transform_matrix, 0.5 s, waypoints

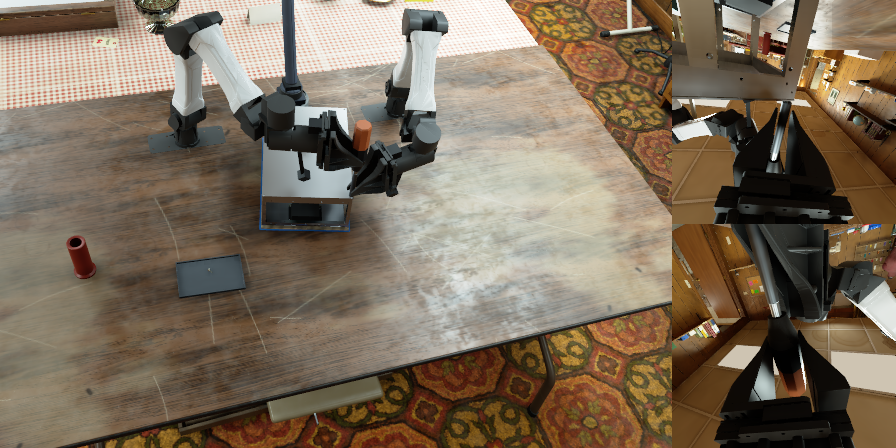R 443 29 1008, 30 95 0, -95 30 -2, 36. L 444 31 904, 14 -98 -11, 99 14 0, 17. Camera 1401 -410 2071, -58 25 -78, 29 95 9
right matrix: 0.017 -0.952 0.305 0.443 -0.004 0.305 0.952 0.029 -1.000 -0.017 0.001 1.008; gripper: 0.036
left matrix: -0.011 0.990 0.144 0.444 0.107 0.144 -0.984 0.031 -0.994 0.005 -0.107 0.904; gripper: 0.017

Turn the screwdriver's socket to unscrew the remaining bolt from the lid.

right matrix: 0.020 -0.953 0.303 0.443 -0.009 0.303 0.953 0.029 -1.000 -0.021 -0.003 1.008; gripper: 0.026
left matrix: -0.011 0.990 0.144 0.445 0.107 0.144 -0.984 0.031 -0.994 0.005 -0.107 0.903; gripper: 0.000
